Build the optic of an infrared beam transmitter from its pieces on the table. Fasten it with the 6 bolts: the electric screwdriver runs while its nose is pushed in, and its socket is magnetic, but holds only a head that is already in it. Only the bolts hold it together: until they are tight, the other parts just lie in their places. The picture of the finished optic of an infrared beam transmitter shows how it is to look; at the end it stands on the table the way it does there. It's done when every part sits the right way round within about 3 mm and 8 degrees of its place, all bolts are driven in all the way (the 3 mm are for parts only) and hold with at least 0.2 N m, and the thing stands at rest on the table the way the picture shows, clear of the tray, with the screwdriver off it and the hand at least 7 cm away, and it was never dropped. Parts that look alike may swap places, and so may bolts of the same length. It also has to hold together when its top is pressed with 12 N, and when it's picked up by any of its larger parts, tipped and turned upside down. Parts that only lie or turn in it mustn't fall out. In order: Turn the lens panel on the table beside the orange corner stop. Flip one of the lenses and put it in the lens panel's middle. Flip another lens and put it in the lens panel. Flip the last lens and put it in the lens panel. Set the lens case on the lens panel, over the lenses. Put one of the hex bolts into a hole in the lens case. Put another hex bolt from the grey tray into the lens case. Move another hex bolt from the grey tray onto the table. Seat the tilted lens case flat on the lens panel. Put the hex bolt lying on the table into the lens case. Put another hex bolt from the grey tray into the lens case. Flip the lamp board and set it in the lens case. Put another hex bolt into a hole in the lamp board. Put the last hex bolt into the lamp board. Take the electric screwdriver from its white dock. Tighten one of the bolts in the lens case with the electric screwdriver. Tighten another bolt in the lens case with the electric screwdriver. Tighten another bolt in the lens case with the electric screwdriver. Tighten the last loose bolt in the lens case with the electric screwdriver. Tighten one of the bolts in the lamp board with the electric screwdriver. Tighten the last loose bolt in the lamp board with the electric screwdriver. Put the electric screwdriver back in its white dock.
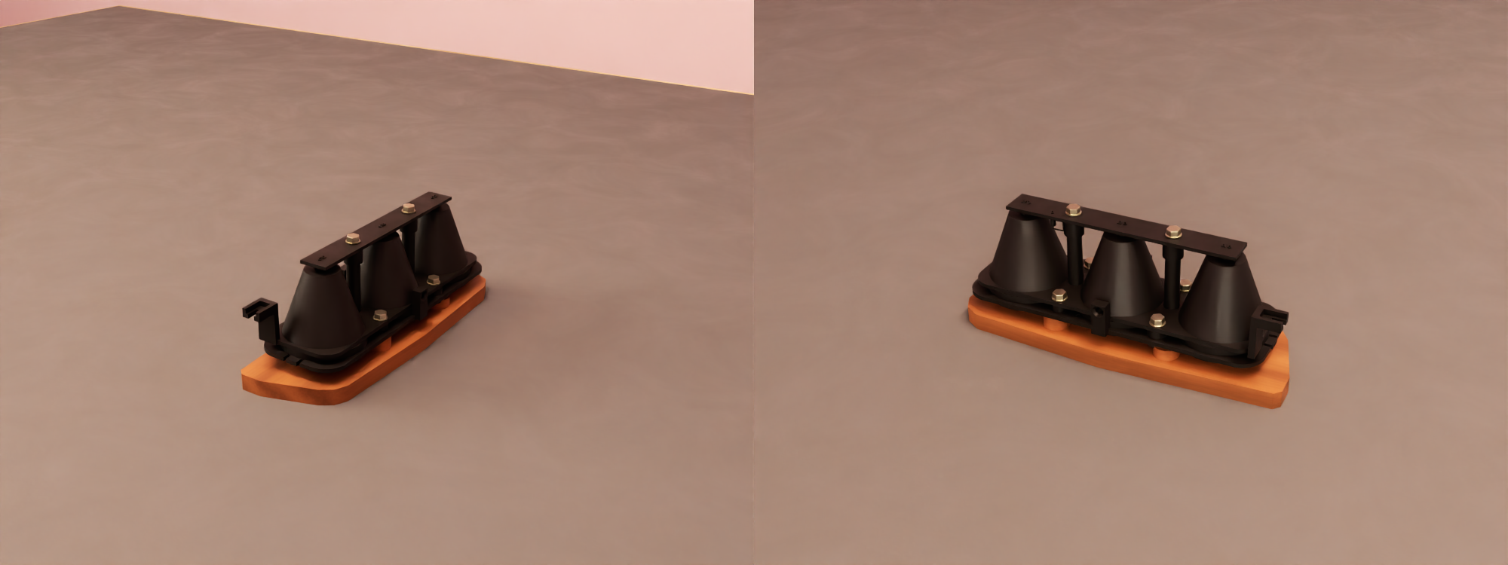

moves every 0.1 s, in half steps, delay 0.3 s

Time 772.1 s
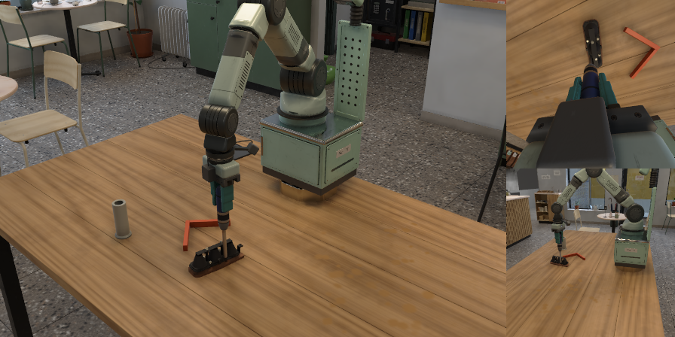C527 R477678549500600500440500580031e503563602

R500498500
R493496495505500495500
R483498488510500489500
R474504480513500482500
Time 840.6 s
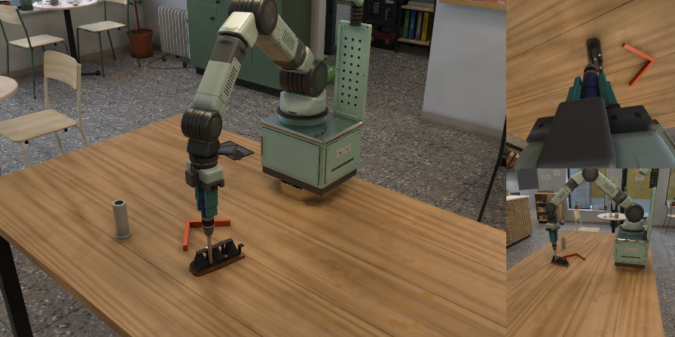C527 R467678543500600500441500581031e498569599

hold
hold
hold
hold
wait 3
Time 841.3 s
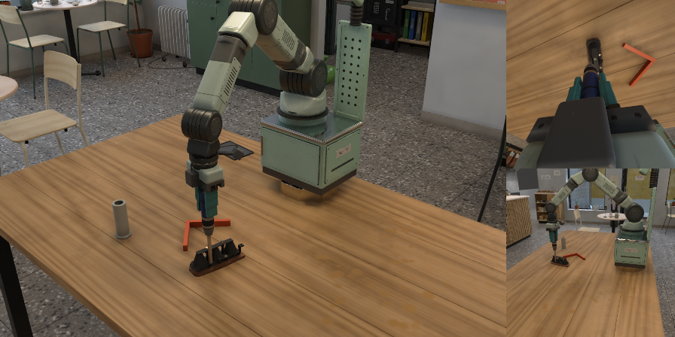C527 R467678543500600500441500581031e498569599

hold
hold
hold
hold
hold
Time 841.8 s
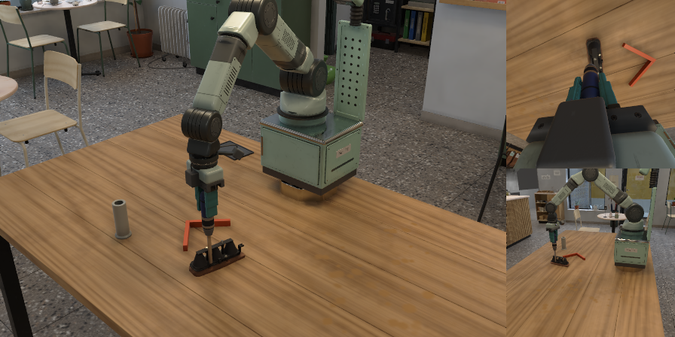C527 R467678543500600500441500581031e498569599

hold
hold
hold
hold
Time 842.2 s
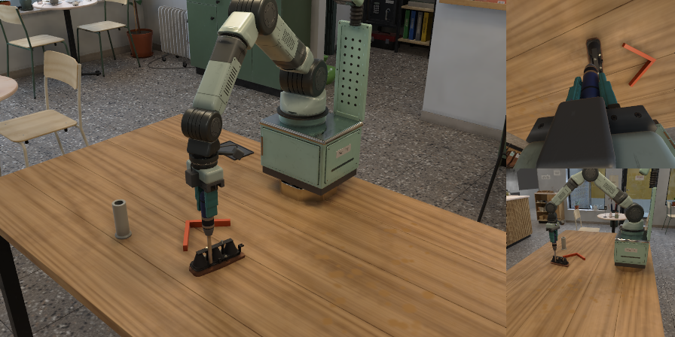C527 R467678543500600500441500581031e498569599

hold
hold
hold
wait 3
R500512502
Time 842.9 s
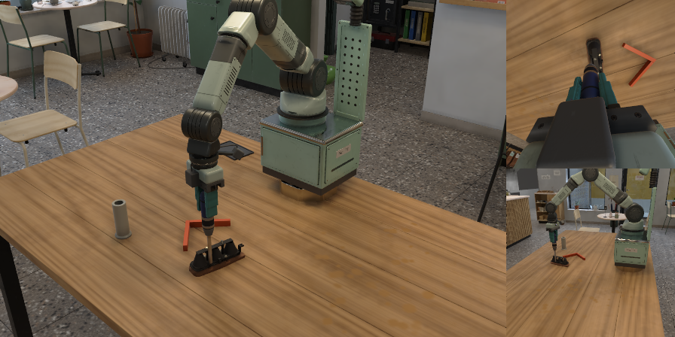C527 R467678543500600500441500581031e498569599

R500508502
R500504502
R502498502500500502500
R509498507495500507500
R517500512490500513500
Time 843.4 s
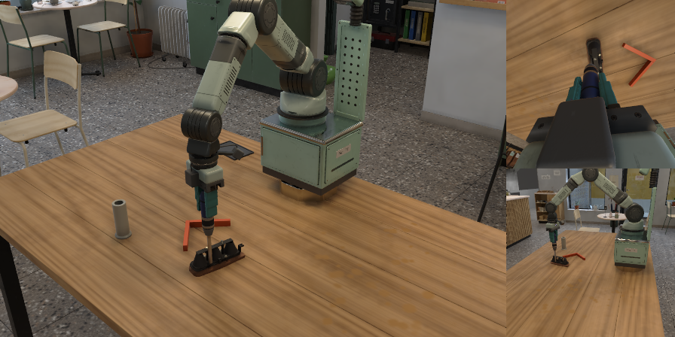C527 R467678543500600500441500581031e498569599

R526502520487500518500
R531504522485500524500
R535506525482500526500
R535510525482500526500
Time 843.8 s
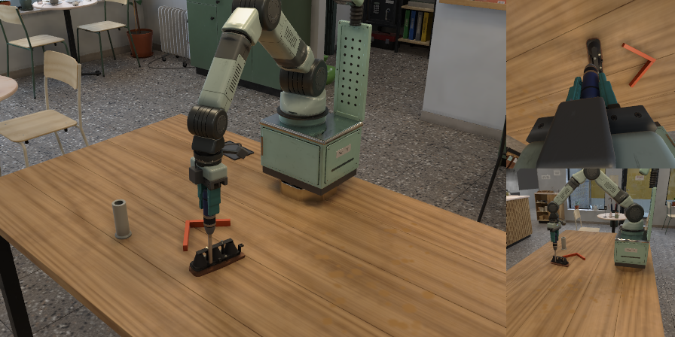C527 R469678544497600498441500581031e501565601

R535514525485500524500
R533514525485500522500
R530514520490500517500
R522510515494500511500
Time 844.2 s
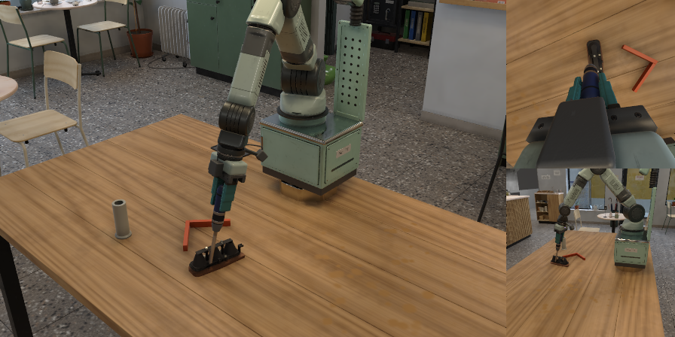C527 R476679549477596483441500581031e515558602

R511502508497502506500
R503496504
R503492496
R505490491
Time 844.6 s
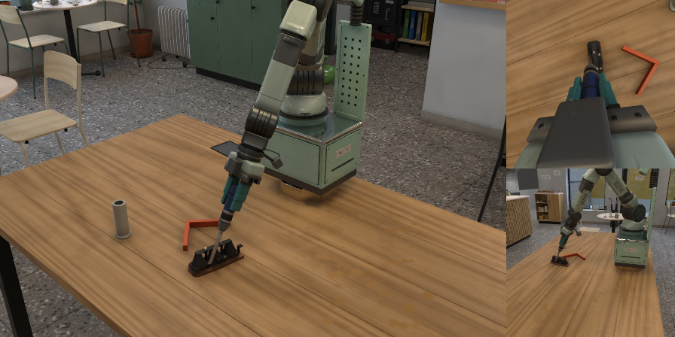C527 R482681553464589474440499580031e535559597

R506490489
R505492491
R505496495
R503498496
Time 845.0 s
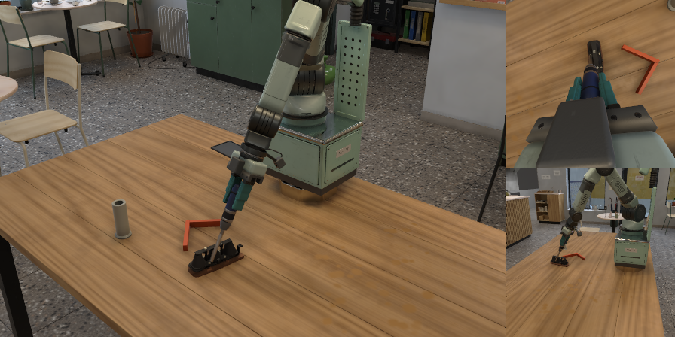C527 R482680553463589474441499581031e536559598

hold
hold
hold
hold
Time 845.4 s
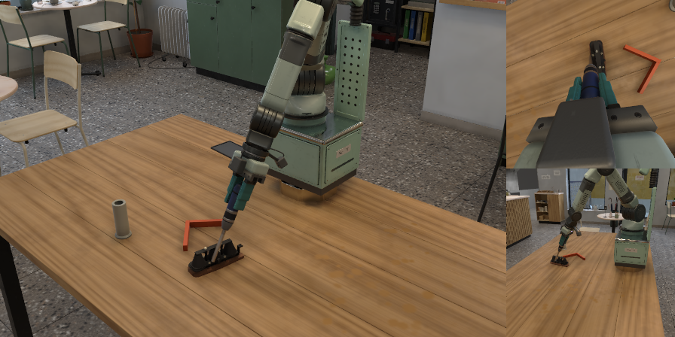C527 R483679551463589474441499581031e537559598

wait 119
R498494500502500498500
R493484495505500495500
R485470490508500489500
R474454482513500482500
R460444481517502476500
R450446483518502472500
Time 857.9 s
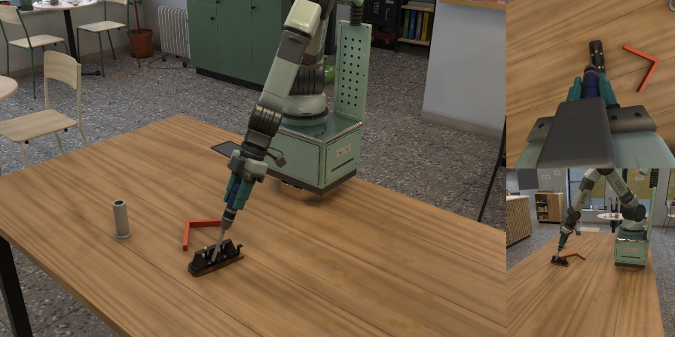C527 R483679551464590475441499581031e534558599

R443460492518502470500
R437478502518500470500
R441490506516500474500
R451496507513500482500
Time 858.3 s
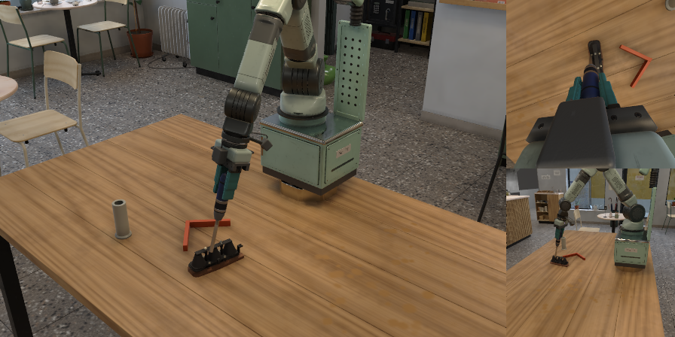C527 R476668548479597486442499581031e516554607

R471498504508500489500
hold
hold
hold
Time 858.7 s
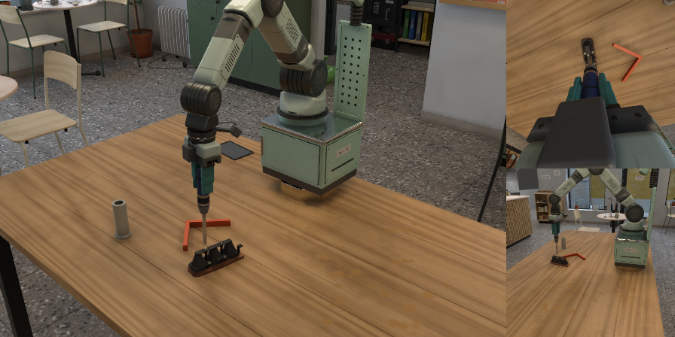C527 R464665548498600498442501582031e501560607

hold
hold
hold
hold
hold
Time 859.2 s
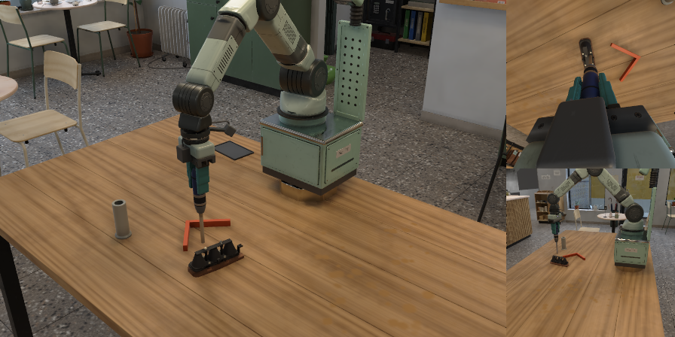C527 R463665549500600499442501582031e499561606

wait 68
R498504500
R498514500
R496528499
R494540499
R494542499
R496530499
R498520500
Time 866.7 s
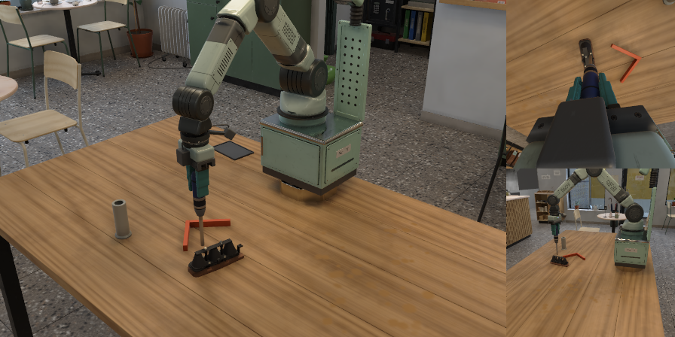C527 R462668548500600499442501582031e498563605

R500510502
R502506502
hold
R502500500
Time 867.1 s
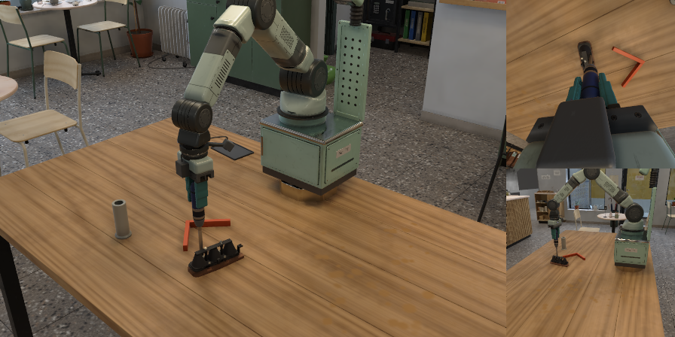C527 R461676548500600499442501582031e496566603

R504502503
hold
R504502503
hold
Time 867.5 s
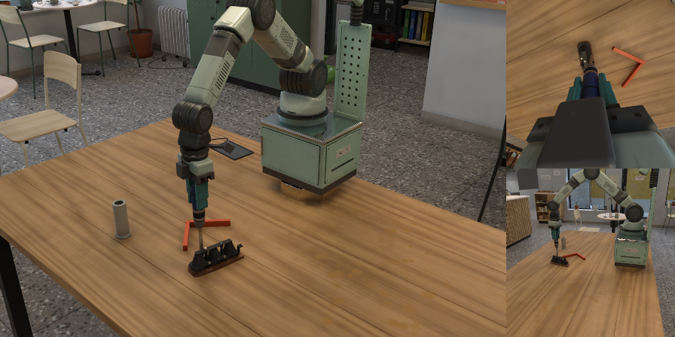C527 R461676549500600499442500582031e496566602

hold
R502504500
R500506500
R500508500
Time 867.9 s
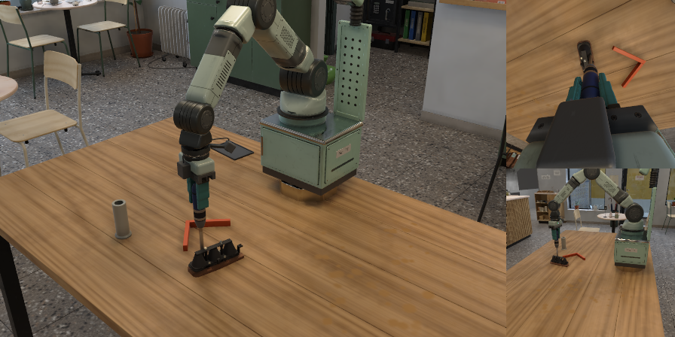C527 R462676549499600499442501582031e497566603

R500512500
R500514500
R500514500
R500516500
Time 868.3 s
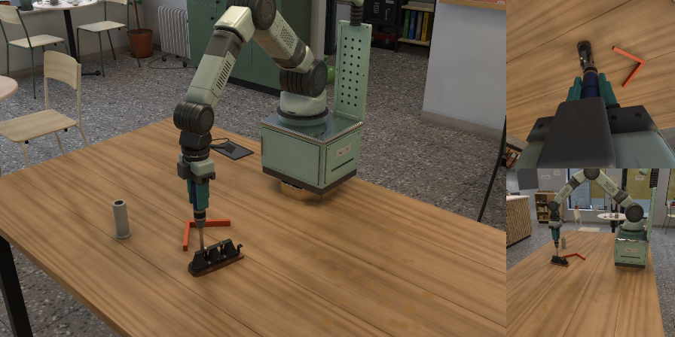C527 R462677549499600499442501582031e497566602

R500518500
R498518502
R500500500500500500500
hold
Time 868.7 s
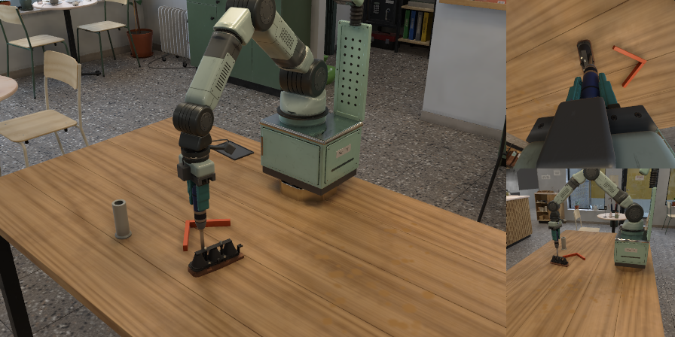C527 R462677549500600500442501582031e496567602

hold
hold
hold
hold
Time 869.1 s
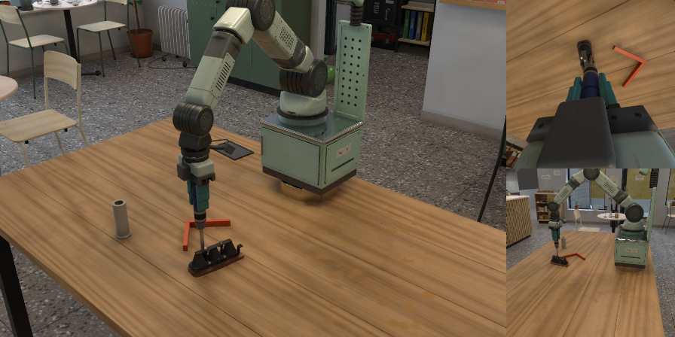C527 R462677549500600499442501582031e496567602

hold
hold
hold
hold
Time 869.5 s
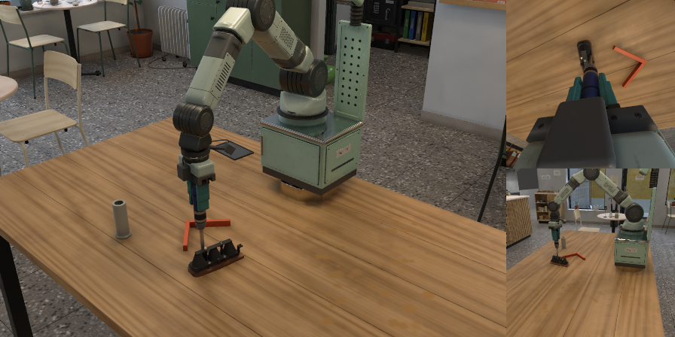C527 R462678549500600499442501582031e496567602

hold
hold
hold
hold
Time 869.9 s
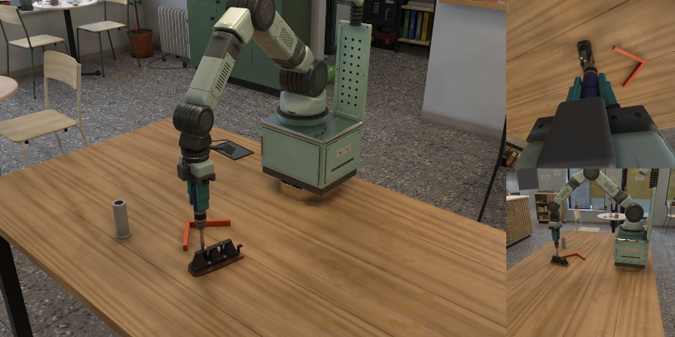C527 R462678549500600499442501582031e496567602

hold
hold
hold
hold
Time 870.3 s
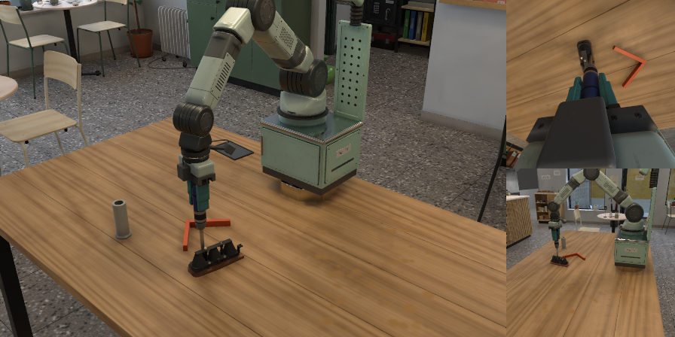C527 R462678549500600499442501582031e496567602

hold
hold
hold
hold
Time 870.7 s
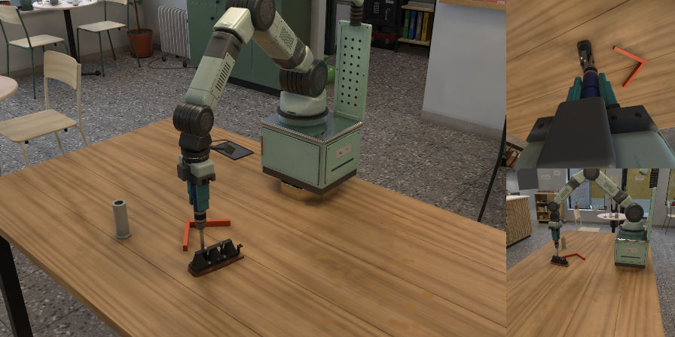C527 R462678549500600499442501582031e496567602

hold
hold
hold
hold
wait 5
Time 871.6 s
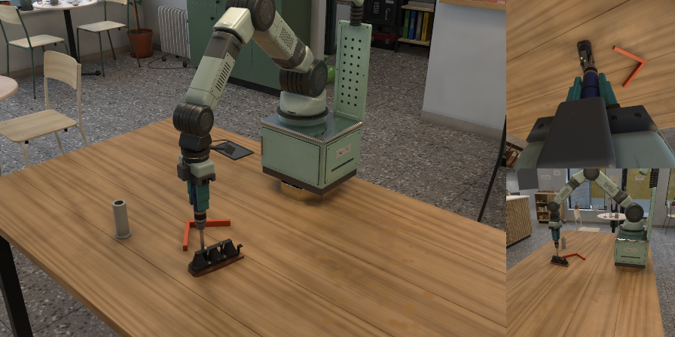C527 R462678549500600499442501582031e496567602

hold
hold
hold
hold
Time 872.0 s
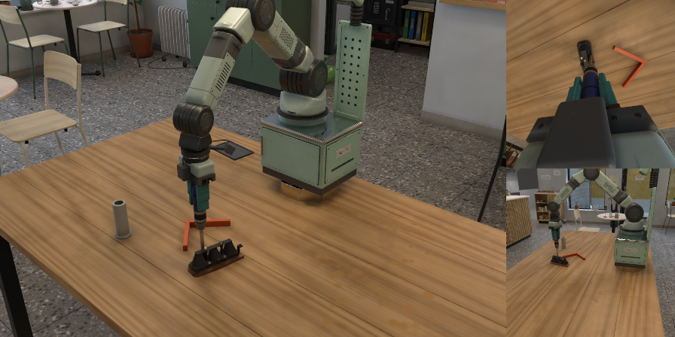C527 R462678549500600499442501582031e496567602

hold
hold
hold
hold
hold
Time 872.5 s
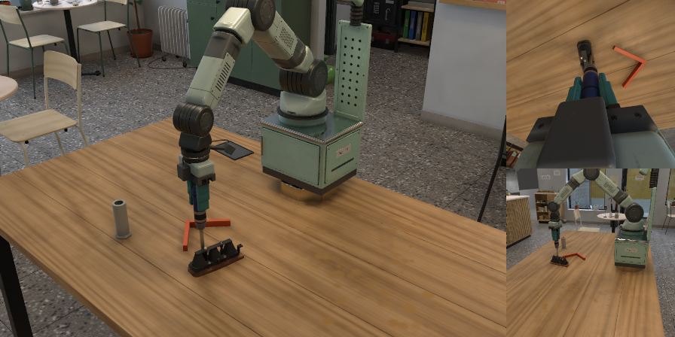C527 R462678549500600499442501582031e496567602

hold
hold
hold
hold
hold
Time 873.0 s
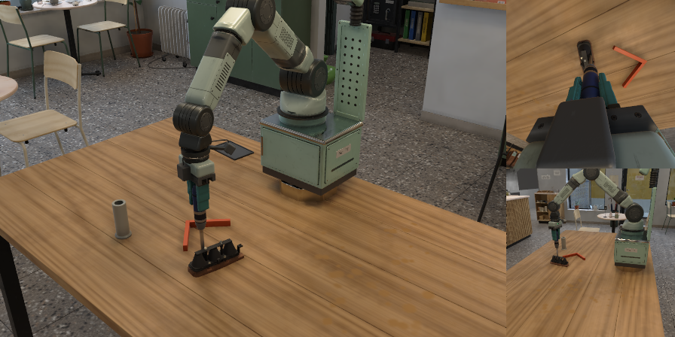C527 R462678549500600499442501582031e496567602

hold
hold
hold
hold
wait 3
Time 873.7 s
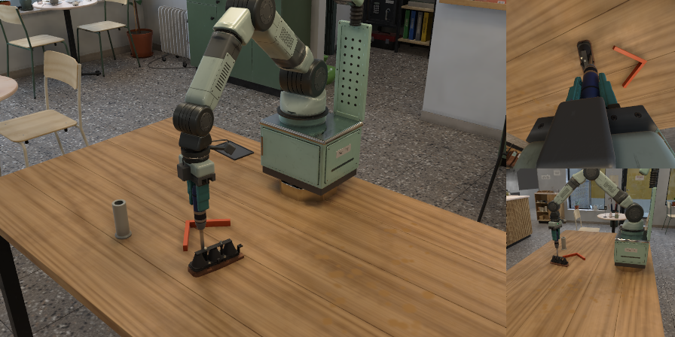C527 R462678549500600499442501582031e496567602

hold
hold
hold
hold
hold
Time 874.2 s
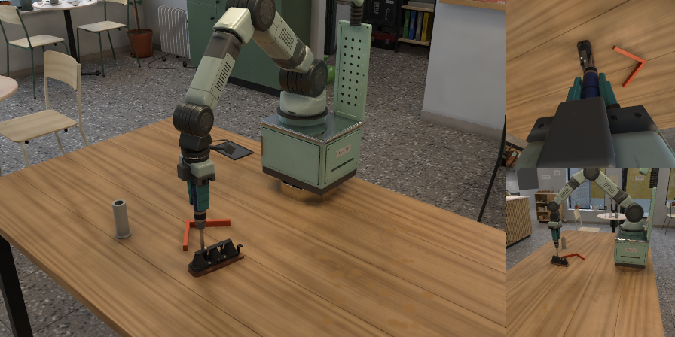C527 R462678549500600499442501582031e496567602

hold
hold
hold
hold
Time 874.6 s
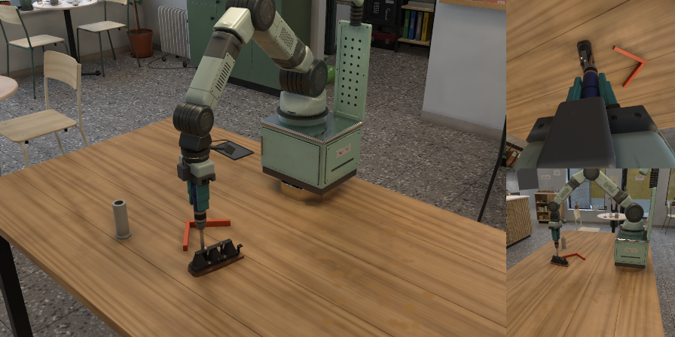C527 R462678549500600499442501582031e496567602

hold
hold
hold
hold
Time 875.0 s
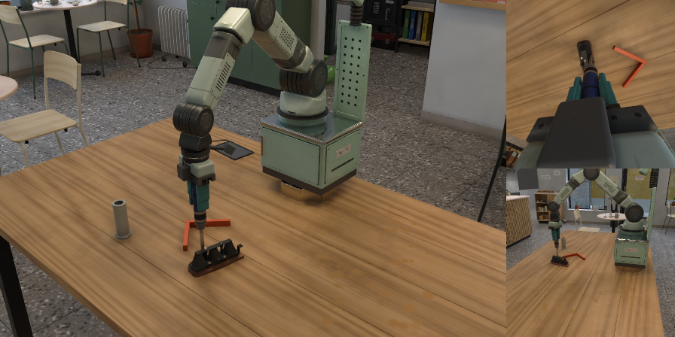C527 R462678549500600499442501582031e496567602

hold
hold
hold
hold
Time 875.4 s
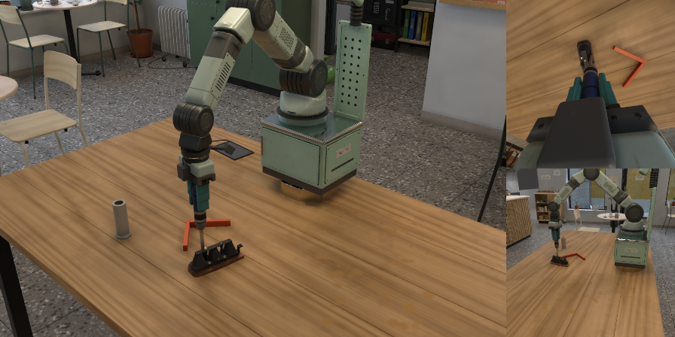C527 R462678549500600499442501582031e496567602

hold
hold
hold
hold
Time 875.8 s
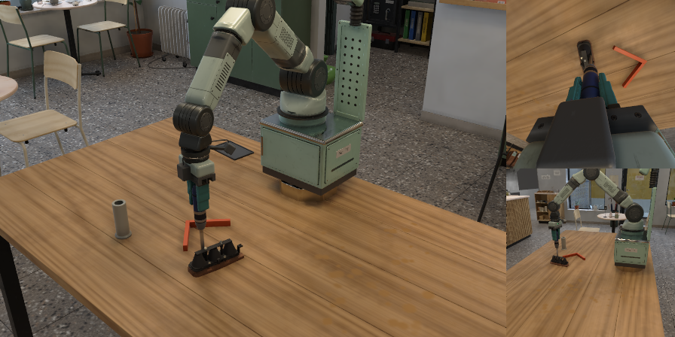C527 R462678549500600499442501582031e496567602

hold
hold
hold
hold
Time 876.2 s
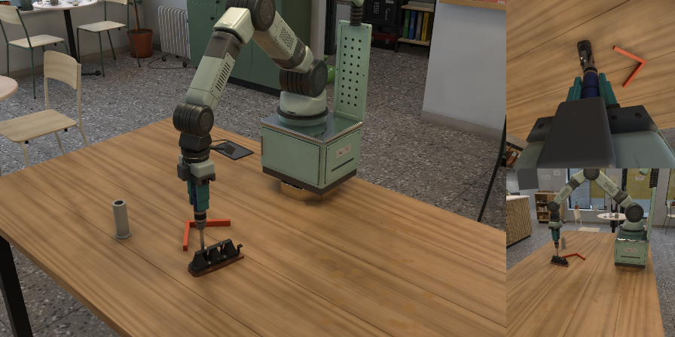C527 R462678549500600499442501582031e496567602

hold
hold
hold
hold
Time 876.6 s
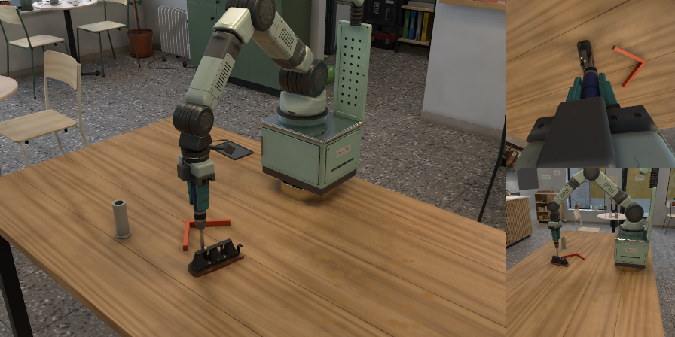C527 R462678549500600499442501582031e496567602

hold
hold
hold
hold
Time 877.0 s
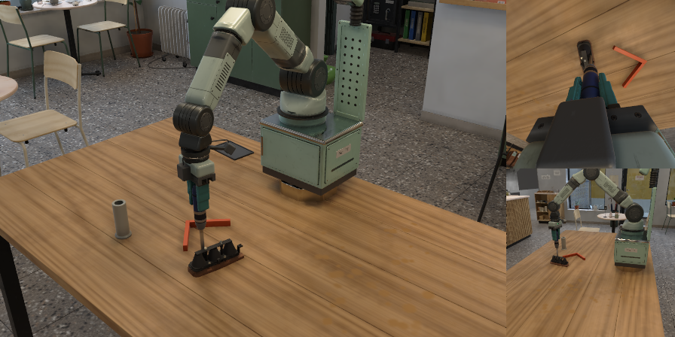C527 R462678549500600499442501582031e496567602

hold
hold
hold
hold
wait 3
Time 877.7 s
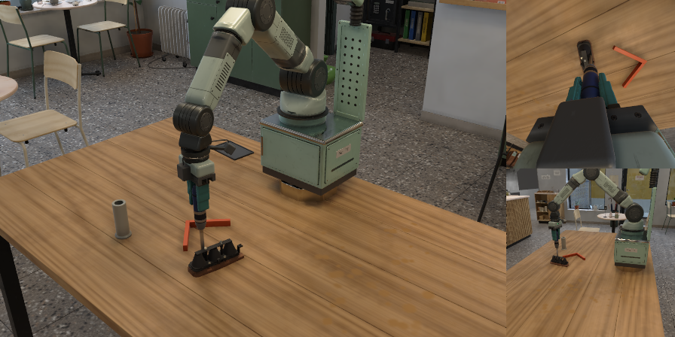C527 R462678549500600499442501582031e496567602

hold
hold
hold
hold
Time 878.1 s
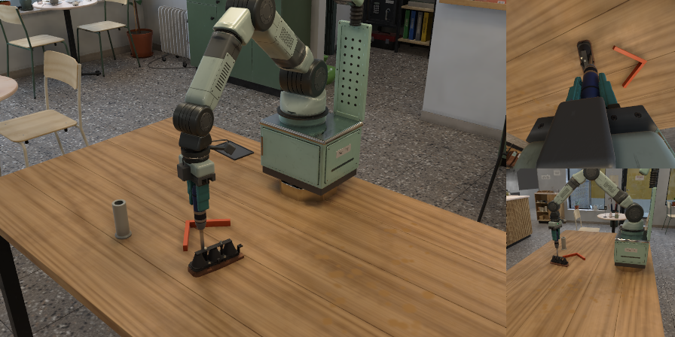C527 R462678549500600499442501582031e496567602

hold
hold
hold
hold
